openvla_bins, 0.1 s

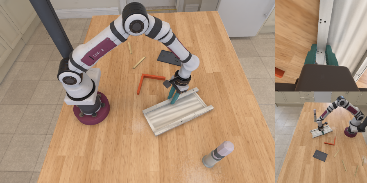R 166 41 820, -14 63 76, 41 74 -53, 19. Camera 1489, -6 -57 -82

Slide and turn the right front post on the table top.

130 128 128 129 139 143 0
